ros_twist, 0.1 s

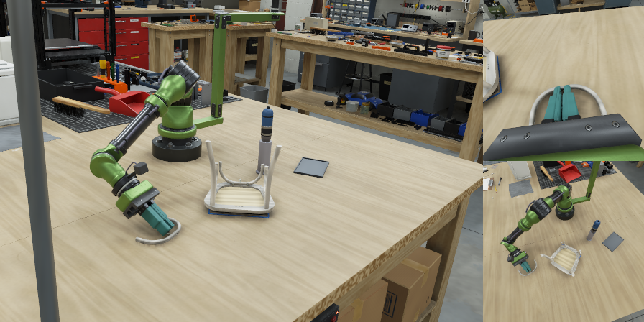R 407 -379 19, 77 26 -58, 32 -95 0, 6. Camera 1208 -1032 596, -62 70 -36, 73 68 6

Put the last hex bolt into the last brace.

twist: {linear: {x: 0.006, y: -0.006, z: 0.001}, angular: {x: 0.08, y: -0.23, z: -0.01}}
gripper: {position: 0.000}
